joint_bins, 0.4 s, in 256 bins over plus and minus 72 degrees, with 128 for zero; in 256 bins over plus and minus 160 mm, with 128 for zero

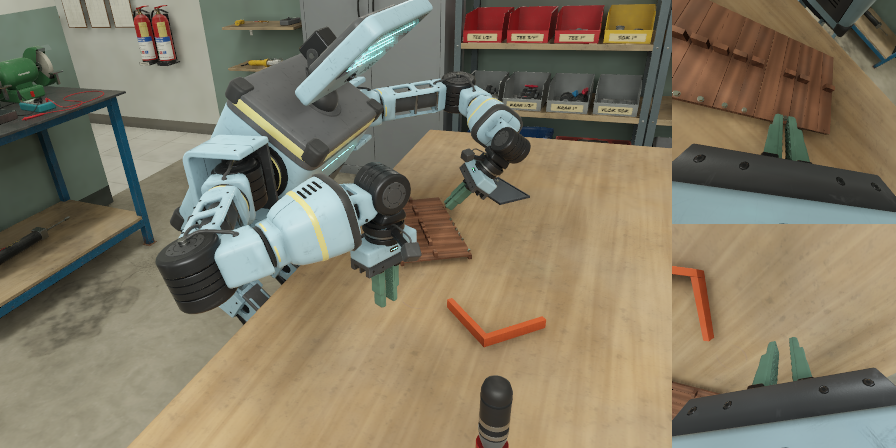R joints 129 70 -79 123 -82 101 79, 429 -330 107, 0 0 -100, -42 -91 0, 17. L joints 129 47 -104 103 130 -92 -94, 398 200 36, -63 -21 -74, -50 85 18, 6. Torso joints 264. Base. Camera 734 -1055 674, -42 78 -47, 90 44 -7

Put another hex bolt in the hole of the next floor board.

128 128 128 128 128 128 128 39 126 132 131 131 127 133 123 0 128 128 128 128
